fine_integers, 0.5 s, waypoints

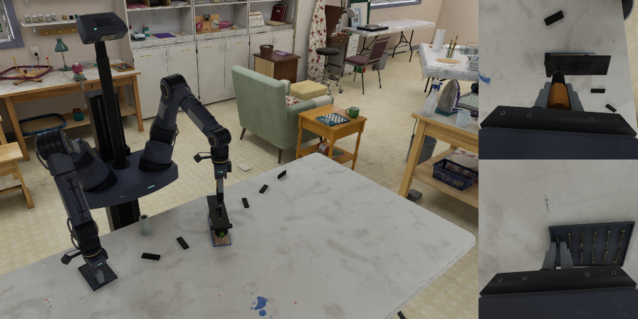R 487 -295 26, 10 2 -99, -99 -11 -10, 7. L 535 219 266, -1 0 -100, -86 50 1, 28. Base. Camera 1545 -437 1081, -70 52 -50, 59 81 1
48746,-29517,2596,-22850,20366,-935,732,53533,21869,26592,15623,-27156,-83,2823,0,0,0

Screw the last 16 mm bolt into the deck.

48651,-29662,1723,-22738,20259,-1195,866,53497,21749,26197,15616,-27159,-79,0,-11,-18,-1
